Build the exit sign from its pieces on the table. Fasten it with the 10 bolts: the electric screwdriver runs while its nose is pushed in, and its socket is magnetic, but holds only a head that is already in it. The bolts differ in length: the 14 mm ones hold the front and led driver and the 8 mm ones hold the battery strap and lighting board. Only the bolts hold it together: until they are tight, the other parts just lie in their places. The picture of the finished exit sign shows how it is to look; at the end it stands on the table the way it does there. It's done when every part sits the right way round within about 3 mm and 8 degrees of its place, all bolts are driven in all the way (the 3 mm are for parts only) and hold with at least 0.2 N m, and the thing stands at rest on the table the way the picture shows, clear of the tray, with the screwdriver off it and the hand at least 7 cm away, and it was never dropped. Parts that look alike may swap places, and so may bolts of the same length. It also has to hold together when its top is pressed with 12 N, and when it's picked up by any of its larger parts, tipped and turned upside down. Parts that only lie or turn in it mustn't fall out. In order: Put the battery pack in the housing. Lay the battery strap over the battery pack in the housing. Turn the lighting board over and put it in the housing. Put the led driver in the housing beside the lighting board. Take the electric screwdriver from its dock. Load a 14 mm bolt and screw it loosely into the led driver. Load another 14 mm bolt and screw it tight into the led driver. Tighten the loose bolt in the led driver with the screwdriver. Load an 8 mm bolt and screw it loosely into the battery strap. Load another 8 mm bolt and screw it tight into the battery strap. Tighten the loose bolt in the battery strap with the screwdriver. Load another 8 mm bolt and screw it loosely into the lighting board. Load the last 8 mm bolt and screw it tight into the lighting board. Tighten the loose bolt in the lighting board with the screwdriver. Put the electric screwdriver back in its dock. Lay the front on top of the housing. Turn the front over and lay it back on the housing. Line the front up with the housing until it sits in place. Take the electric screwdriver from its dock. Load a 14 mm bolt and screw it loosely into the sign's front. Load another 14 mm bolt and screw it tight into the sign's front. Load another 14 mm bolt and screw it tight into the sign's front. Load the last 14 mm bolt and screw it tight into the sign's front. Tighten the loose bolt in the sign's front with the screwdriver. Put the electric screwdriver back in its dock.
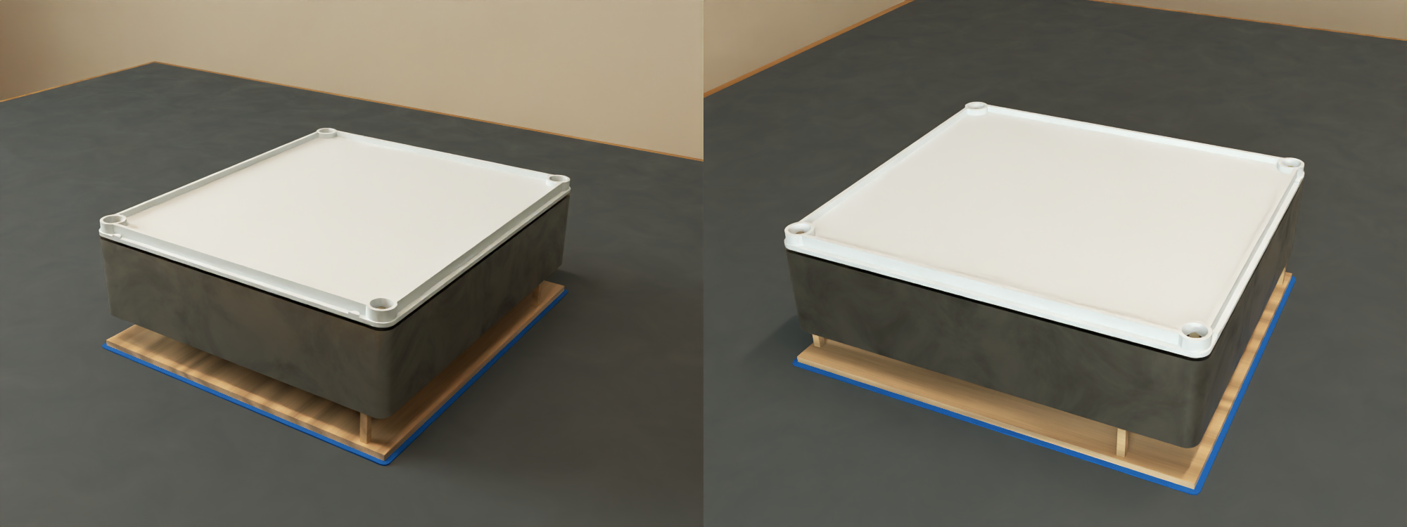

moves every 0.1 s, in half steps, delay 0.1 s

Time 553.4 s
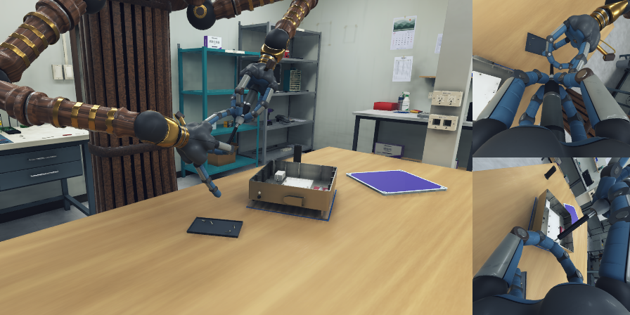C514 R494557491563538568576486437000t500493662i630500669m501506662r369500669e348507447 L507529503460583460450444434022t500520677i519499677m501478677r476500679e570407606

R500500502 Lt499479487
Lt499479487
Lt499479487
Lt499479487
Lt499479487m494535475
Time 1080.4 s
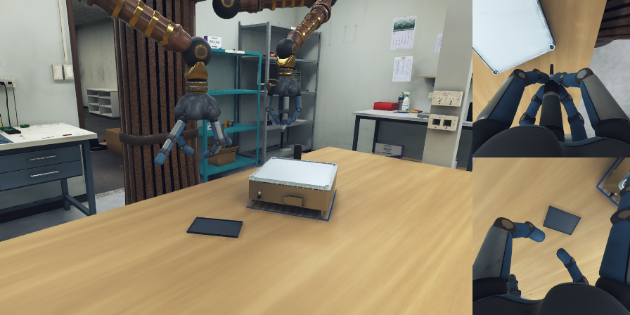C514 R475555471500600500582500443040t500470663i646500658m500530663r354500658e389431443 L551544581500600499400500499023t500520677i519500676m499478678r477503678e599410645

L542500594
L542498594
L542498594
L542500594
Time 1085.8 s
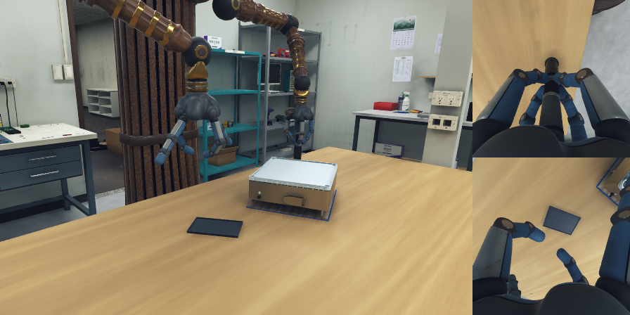C514 R475555471500600500582500443040t500470663i646500658m500530663r354500658e389432442 L580577644501600500400501498022t500520677i519500676m500478678r477502678e570431716

hold
L496496497
L499496496
hold
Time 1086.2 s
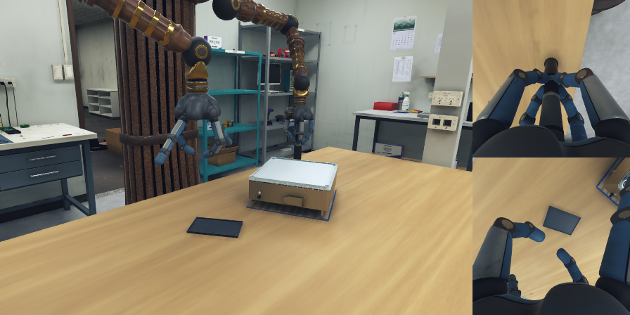C514 R475555471500600500582500443040t500470663i646500658m500530663r354500658e389432442 L580577644501600500400501498022t500520677i519500676m500478678r477502678e569431716

L500496498
L502496500
L504496503m499533477
L501498504
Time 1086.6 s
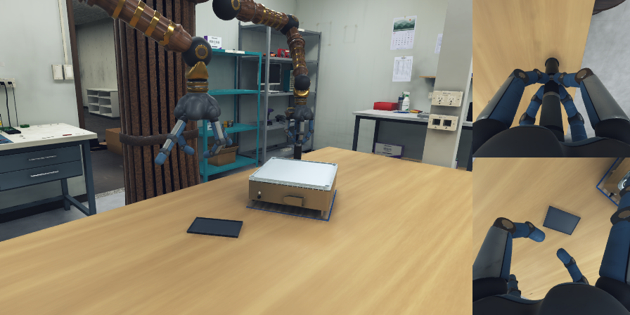C514 R475555471500600500582500443040t500470663i646500658m500530663r354500658e389432442 L580577644501600500400501498022t500520677i518500676m500478678r477503678e570431716

L501498504
L501498506
L499498506
L497498506r535497476
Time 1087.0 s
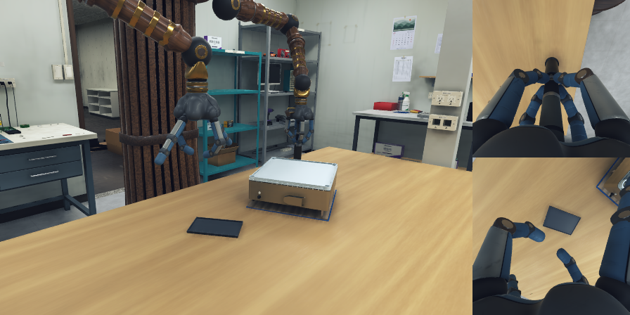C514 R475555471500600500582500443040t500470663i646500658m500530663r354500658e389432442 L580577644500600499400500498022t500520677i519500676m500478678r477503678e570431716

L493498505
L494500501
L496502499
L498502500
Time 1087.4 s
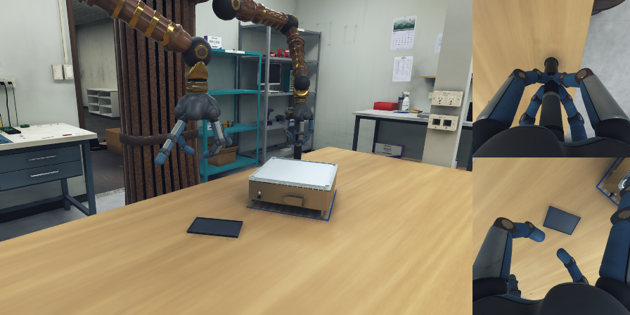C514 R475555471500600500582500443040t500470663i646500658m500530663r354500658e389432442 L580577645501600499400501498022t500519677i519500676m500478678r477502678e569431717

L500502500
L500504500
L500504502i470497478
L500504502
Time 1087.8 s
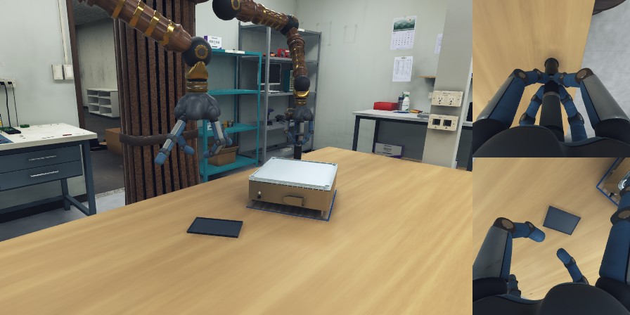C514 R475555471500600500582500443040t500470663i646500658m500530663r354500658e389432442 L580578644501600500400501498022t500520677i518500676m500478678r477503678e570432716

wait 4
Lt500479487i471498480m499532478r534497477
L500506502t500490494i485499491m499516491r518498491
Lt500501500i499500500m500501500r501500500
Li501500500m500499500r499500500
Lt500501500i501500500m500499500r499500500
Lt500501499i502500499m500498499r499500499
Lt500503499i503499499m500497499r497499499
Lt500511501i512499501m500490500r490498500
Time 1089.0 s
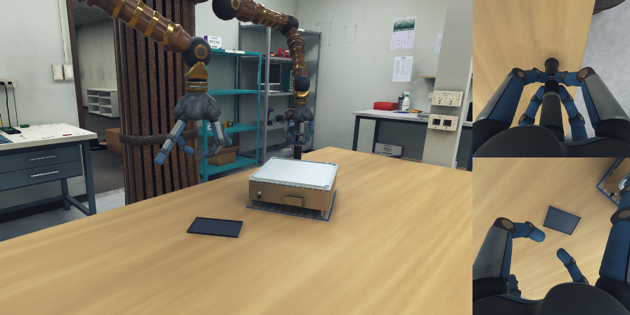C514 R475555471500600500582500443040t500470663i646500658m500530663r354500658e389432442 L580578644501600500400501499028t500523677i521501676m500475678r474503679e570432716

Lt500517501i517500502m500486501r484497500
Lt500513501r488498500
Lt500507501i509500502r494499501
hold
